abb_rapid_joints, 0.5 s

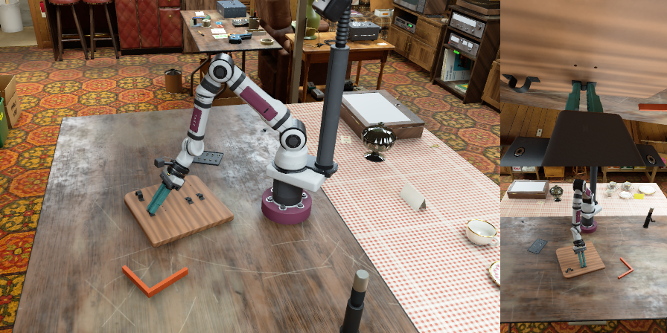R joints 63 42 125 123 34 7, 283 -348 39, 57 -29 -77, 45 89 0, 10. Camera 1142 506 932, -74 -42 -52, -51 86 3
MoveAbsJ [62.6,41.9,125.3,122.9,34.4,6.7], vmax, fine, tool0;
g_MoveTo 10.2;

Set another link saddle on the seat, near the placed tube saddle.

MoveAbsJ [63.0,41.8,125.3,122.6,34.4,6.7], vmax, fine, tool0;
g_MoveTo 6.1;
